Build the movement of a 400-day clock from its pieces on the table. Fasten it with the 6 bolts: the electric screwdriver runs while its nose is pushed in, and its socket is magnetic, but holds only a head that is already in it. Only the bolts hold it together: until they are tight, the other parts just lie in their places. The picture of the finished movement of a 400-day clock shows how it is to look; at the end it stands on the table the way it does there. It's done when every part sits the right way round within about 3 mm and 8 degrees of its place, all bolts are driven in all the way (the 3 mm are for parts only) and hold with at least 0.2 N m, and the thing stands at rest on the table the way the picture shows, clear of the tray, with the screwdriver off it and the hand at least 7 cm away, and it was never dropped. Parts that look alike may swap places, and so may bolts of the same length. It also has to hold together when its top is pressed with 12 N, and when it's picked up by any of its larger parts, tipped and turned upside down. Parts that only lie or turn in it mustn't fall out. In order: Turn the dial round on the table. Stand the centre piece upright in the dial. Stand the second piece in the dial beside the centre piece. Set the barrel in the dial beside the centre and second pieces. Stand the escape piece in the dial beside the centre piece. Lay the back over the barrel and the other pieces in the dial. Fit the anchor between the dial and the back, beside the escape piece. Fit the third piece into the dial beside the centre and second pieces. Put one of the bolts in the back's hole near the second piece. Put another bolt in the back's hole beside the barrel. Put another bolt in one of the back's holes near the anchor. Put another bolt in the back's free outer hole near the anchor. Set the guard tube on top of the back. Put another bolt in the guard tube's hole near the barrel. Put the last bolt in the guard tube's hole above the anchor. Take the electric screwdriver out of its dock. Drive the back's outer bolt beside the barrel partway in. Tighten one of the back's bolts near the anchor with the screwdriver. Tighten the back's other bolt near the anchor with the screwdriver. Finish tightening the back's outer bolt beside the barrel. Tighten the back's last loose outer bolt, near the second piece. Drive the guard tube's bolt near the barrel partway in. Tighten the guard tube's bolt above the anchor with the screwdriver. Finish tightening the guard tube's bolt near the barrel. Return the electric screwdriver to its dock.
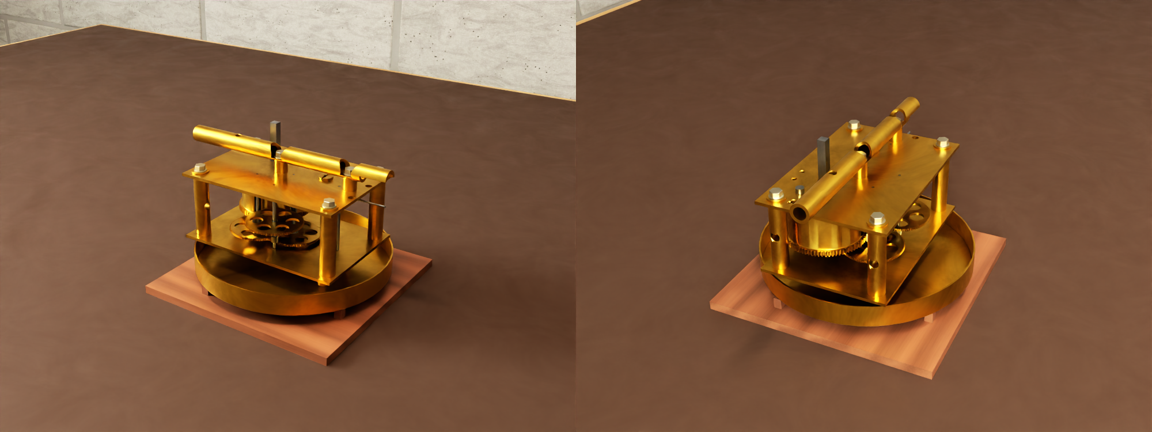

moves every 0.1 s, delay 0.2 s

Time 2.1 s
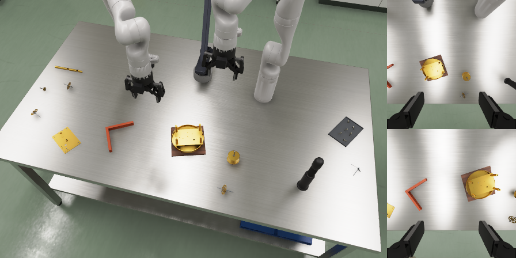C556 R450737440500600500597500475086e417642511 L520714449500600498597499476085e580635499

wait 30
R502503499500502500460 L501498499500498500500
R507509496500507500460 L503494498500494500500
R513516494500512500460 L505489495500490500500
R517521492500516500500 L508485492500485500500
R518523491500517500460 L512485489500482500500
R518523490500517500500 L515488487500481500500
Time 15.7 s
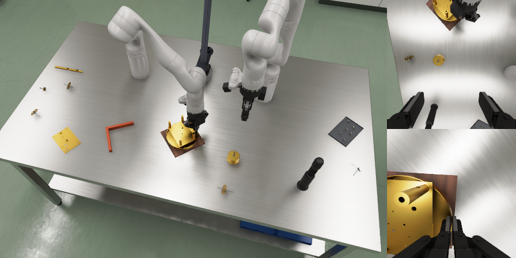C556 R497803452500600500583500555002e437673468 L543739428502600500524499597085e579636494

hold
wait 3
R500500500500498500514
R500500500500498500508
hold
hold
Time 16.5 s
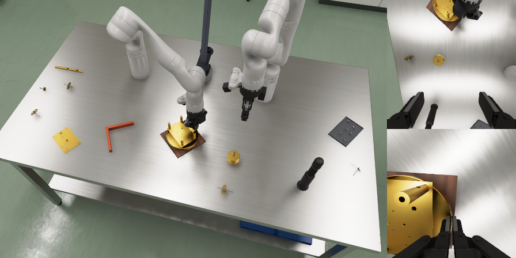C556 R497803453500600500579500561009e436673467 L543739428502600500524499597085e579636494

hold
hold
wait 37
R500499500 L499501498500499500465
R500495500 L499505494501495501500
R500488500 L498509489501490502500
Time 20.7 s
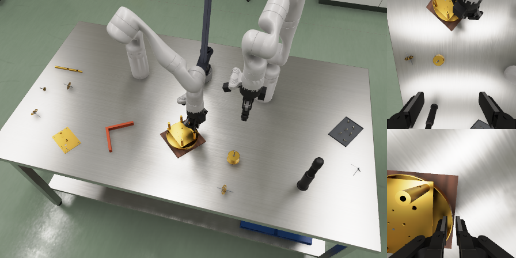C556 R497803453500600500578500562014e437673467 L543739428502600500524499597085e579636494

R500479499 L498512485501486503500
R499471500 L497514483502484504500
R500467500e493482516 L498515482502484504500
R500469500 L497515483502484504500
R500479500 L496516482502483504500
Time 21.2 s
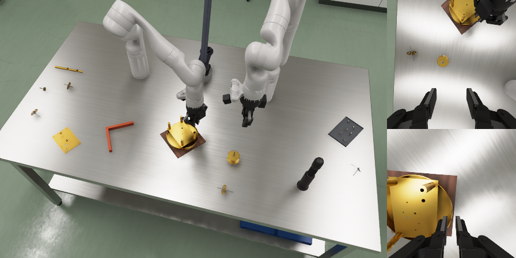C556 R496793453500600500578500562014e434669470 L542745421497600503503497600050e577637487

R500490500 L497517481503482504500
R500497500 L497517480503482504500
L496516480503483503500
L497516480503483503500
L497516481503483504500
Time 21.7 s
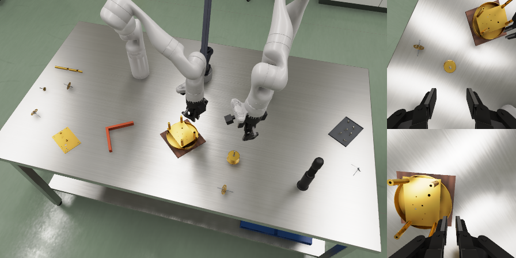C556 R497786453500600500578500562014e432664475 L541753411489599506472491596050e575640475

L498516481504483504500
L497516481504483503500
L497515483504484503500
L496513484504485503500
L498515483504485502500
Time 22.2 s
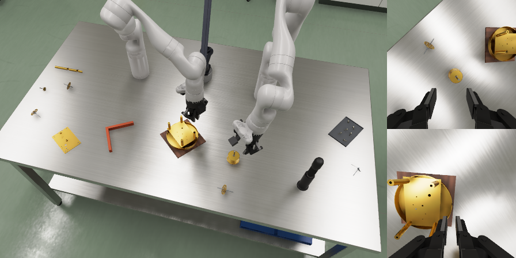C556 R496786453500600500578500562014e432665475 L539762401481598508445483582050e573645463

L497515481505484503500
L497516481505483503500
L497516481505483503500
L496516481506483503500
L497517479506483503500
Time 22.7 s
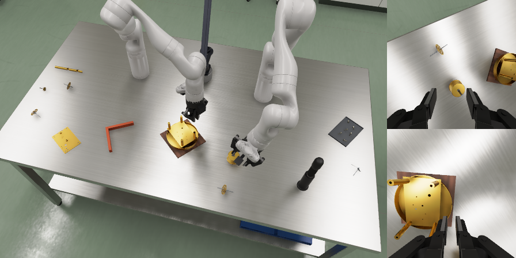C556 R496786453500600500578500562014e432665475 L538769391474596510425473561050e571651452

L496516480506484502500
L496516482507484502500
L496515482507484502500
L497516482506485502500
L497514483506486502500
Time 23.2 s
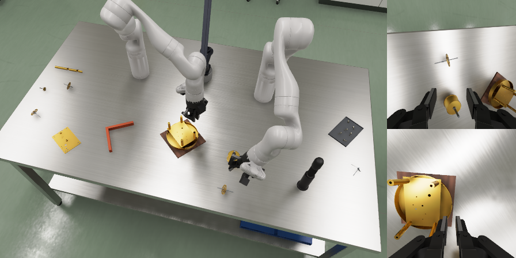C556 R496786453500600500578500562014e432665475 L536778381466593513412464532050e570660439

L498513484506487502500
L498509488505490502500
L498506493503494501500
hold
L500501499
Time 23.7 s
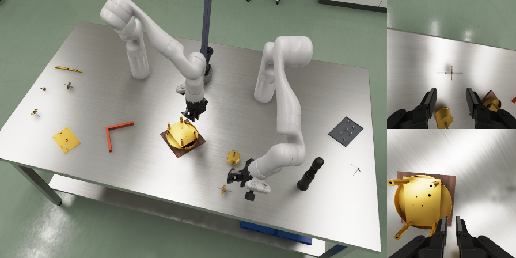C556 R496786453500600500578500562014e432665475 L535784373461591514409459508050e570668430

hold
hold
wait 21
L498504500500500500463
L495512502500501500500
L491521504
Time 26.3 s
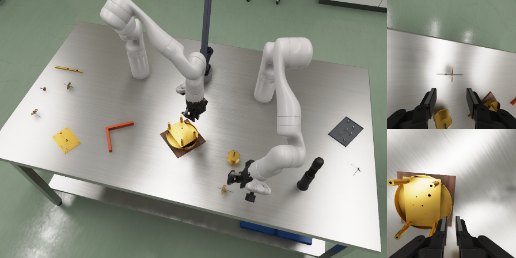C556 R496786453500600500578500562014e432665475 L535785373460591514409459507050e570669429

L488526504500502501500
L488525504
L489523504
L491518503
L494514502
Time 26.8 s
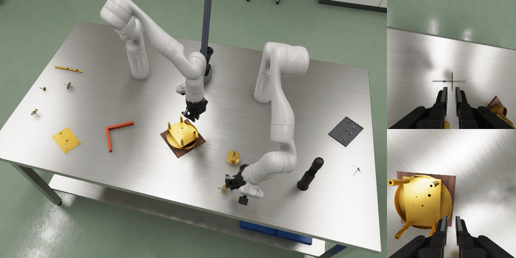C556 R496786453500600500578500562014e432665475 L530796375460590515409458509013e568674425

L497510501
L497505501
L499502500499501500487
hold
L500500500500500500500
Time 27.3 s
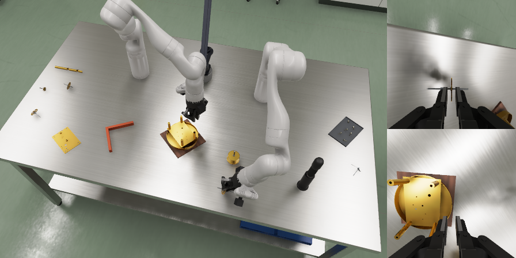C556 R496786453500600500578500562014e432665475 L527802375460590515410458509013e567677423

hold
hold
hold
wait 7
Le516500497
hold
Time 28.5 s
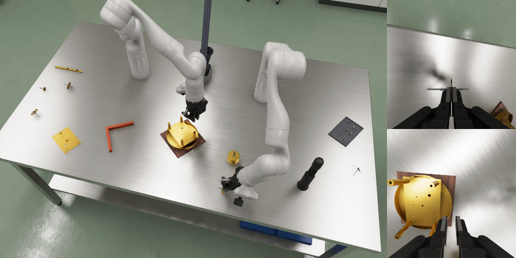C556 R496786453500600500578500562014e432665475 L527802375460590515410458509001e567677423

hold
hold
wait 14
R500498500500501500503 L500499500
R499489499500503498503 L500494500
R498478496501507495503 L500488500
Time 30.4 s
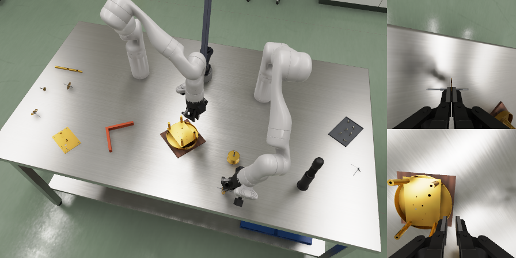C556 R496786453500600500578500562014e432665475 L527802375460590515410458509001e571677423

R495467494502510492496 L498484501498503501500
R494460492503512490500 L496484503497507502500
R493457490504514489500 L493488506494511503500
R492458488505514489500 L491491507492514504500
R489458486505514490500 L489493509491515505500
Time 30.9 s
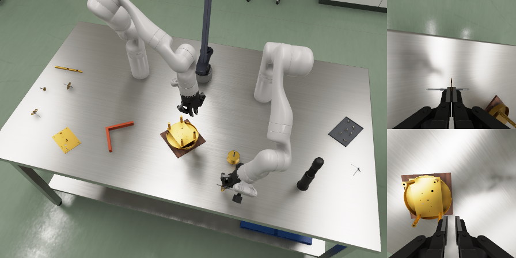C556 R495771450512599501587489549013e422659480 L526795376459590514411457517001e571674425

R487459483506514490500 L489493508491515505500
R483461480507514489500 L490494508491515505500
R480464476507514489500 L489494509491516504500
R478469472508513489500 L490495508490515504500
R476475470509513489500 L490494508490515504500
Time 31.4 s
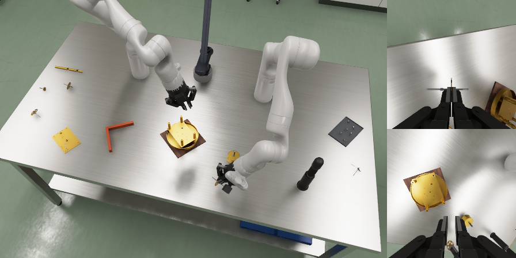C556 R488749441531595505592469524013e406655488 L520792381456589512424456547001e575669428

R472484466509514489500 L491495508491514504500
R471491464509513489500 L490495508492513504500
R471503464510513490500 L491495506491513504500
R471514466511513490500 L490494508490515504500
R475523470511512490500 L490493508490515504500
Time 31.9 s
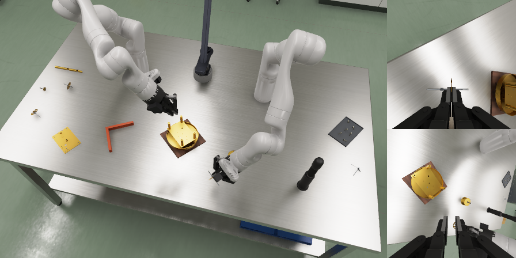C556 R474739424550586509587450496013e392662484 L515789385452588508442462572001e579666431

R477529473511511490500 L490494508490515503500
R483533480510510491500 L489494508489514503500
R486534485509509492500 L488494508489514503500
R493525491506507494500 L490494507489515503500
R495516495504504497500 L490494508489515504500
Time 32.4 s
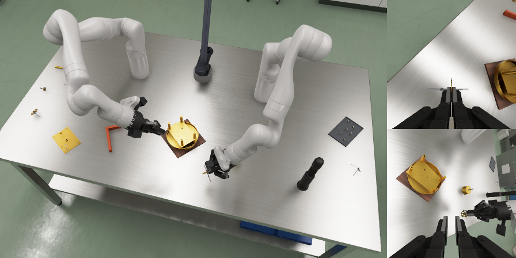C556 R462752410565575513574441469013e380679473 L509786389449586505466475591001e583664433

R499506498502502499500 L489494509489515504500
L489494509488515503500
R500500500 L489493508488515503500
L489493508488514503500
L489494508488514503500
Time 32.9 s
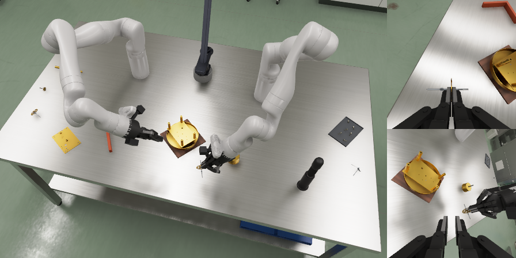C556 R461758408569571513570439462013e376686470 L503783393446584502494494600001e588663434

L489494509488515502500
L490494508488515502500
L489494508488514502500
L489495508488514502500
L490494509488513502500
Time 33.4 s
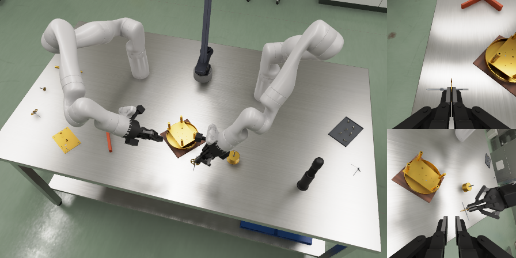C556 R461758408569571513570439462013e376686470 L498779398442582498520517597001e592663435

L490494509488513502500
L489494508487514502500
L490495507488513502500
L491495507489511502500
L490495508489511501500
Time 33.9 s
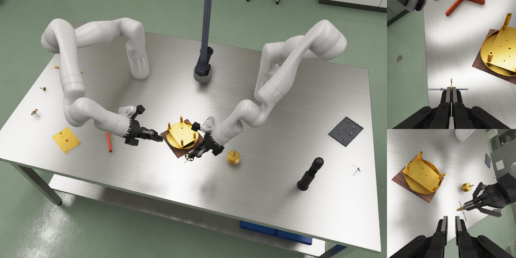C556 R461758408569571513570439462013e376686470 L492776402439579495542538582001e594663435

L489495508487512501500
L489494509487513501500
L490494509487513501500
L490494508487513501500
L489495509486513501500
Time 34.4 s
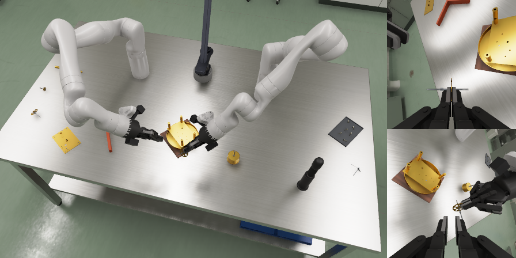C556 R461758408569571513570439462013e376686470 L487774406436576491557555561001e595664435

L489495508486513501500
L489494508486513501500
L490494508486512500500
L490494508487511500500
L493496505491508500500
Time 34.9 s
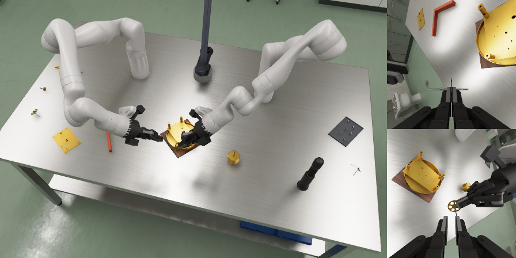C556 R461758408569571513570439462013e376686470 L481771411432573488567568530001e595664435

L496498503494505500500
L498499502
L499499501499501500500
hold
hold
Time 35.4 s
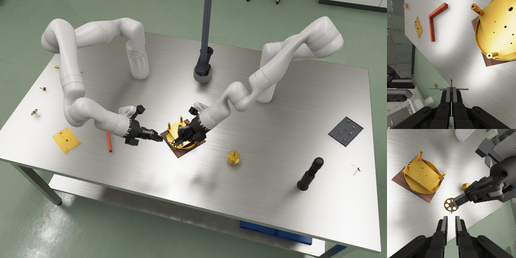C556 R461758408569571513570439462013e376686470 L479769413431571486570570514001e592662436

hold
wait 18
R501501500501501500500
R504504501502503500500
R507507501504504500500
R510509501506506501500
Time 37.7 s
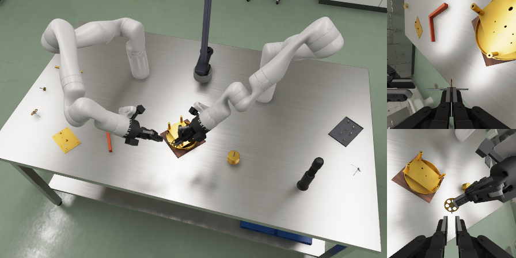C556 R461758408569571513570440461013e376686470 L479769413431571486570570514001e592662436

R510510501505506501500
R509509502503504500500
R506507501
R506506501
R505505501
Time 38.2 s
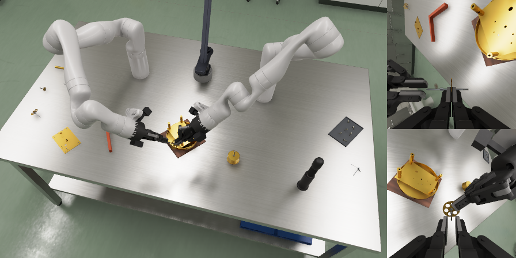C556 R465763409570571513566444451013e377686469 L479769413431571486570570514001e592662436

R503503501500500500487
hold
R500500500
hold
hold
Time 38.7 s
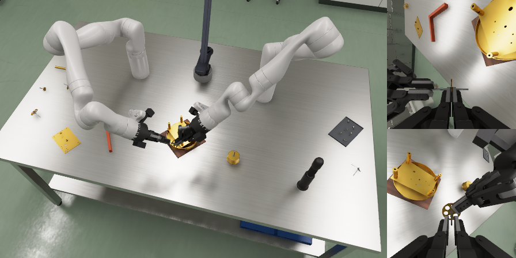C556 R467765410570571513566444450003e378687468 L479769413431571486570570514001e592662436

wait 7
Re495507498
Re495507498
hold
hold
hold
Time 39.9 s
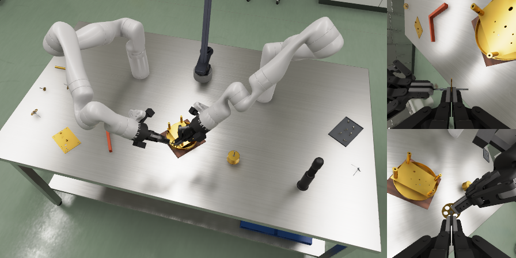C556 R467765410570571513566444450002e377688468 L479769413431571486570570514001e592662436

R500500500
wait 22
L500500500500500500514
L500500500500500500508
hold
hold
hold
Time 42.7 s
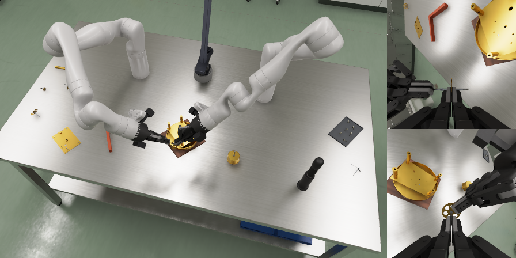C556 R467765409570571512566444450002e376688468 L479769413431571486570570514001e592662436

hold
hold
L501499500
L502498500
L506494501
L511489503500500500540
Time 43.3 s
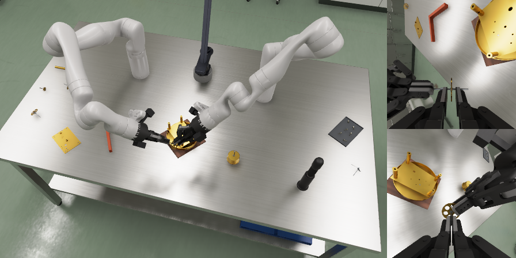C556 R467765409570571512566444450002e376688468 L479769413431571486570570514014e592662436

L516491507502502501540
L518498511504503502540
L519511518507505503534
L516521524509508504500e535537474
R502501503498498502500 L516528527511509504500
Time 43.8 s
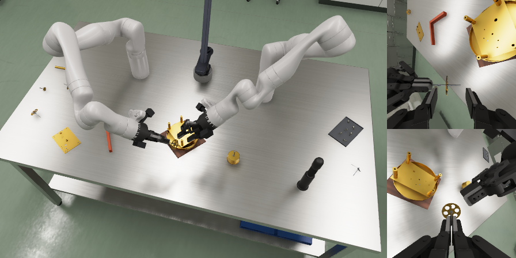C556 R467765409570571512566443450002e376688468 L486766417430571490569571514058e602662438

R504501508495495505500 L515528527511509505500
R507501513493493508500 L516528527511508505500
R507501516492492510500 L516529526511508504500
R508502517491491510500 L512523520508507503500
R508502517490490511500 L507514513505505502500
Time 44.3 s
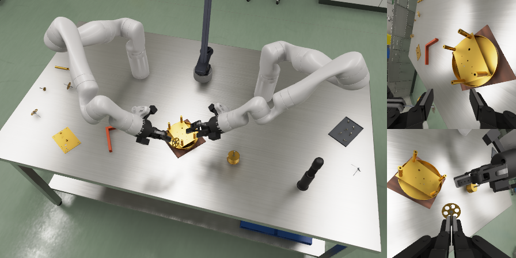C556 R469765413563577512574446460002e379684470 L494780430425564514566573518060e620685424

R507502516491490511500 L503506507
R507501516492490510500 L501502502501501500500
R506501516493490510500 L501501500
R507501517493490511500
R508501517493489511500
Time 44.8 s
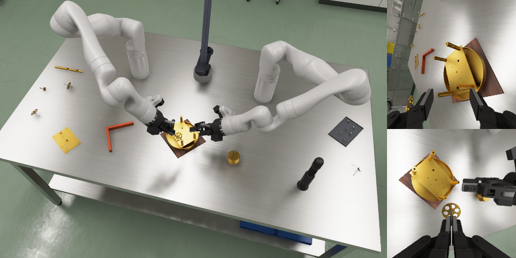C556 R473766422546588508588456482002e388672475 L497785435424561522565574518060e626699420

R508502517494489511500
R508502517494488512500
R508502519494488513500
R508501518495488513500
R508502518496488512500
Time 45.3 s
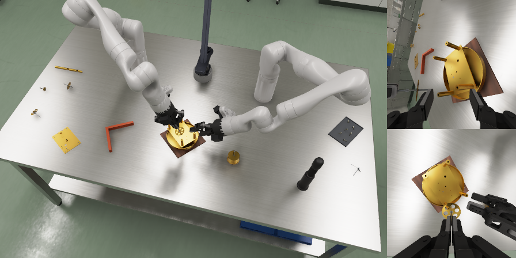C556 R477767431526596505596473506002e401663479 L497786435424561523565574518060e626699420

R508502517496487512500
R507502517496488511500
R506505513498491509500
R504510509498493507500
R502519506
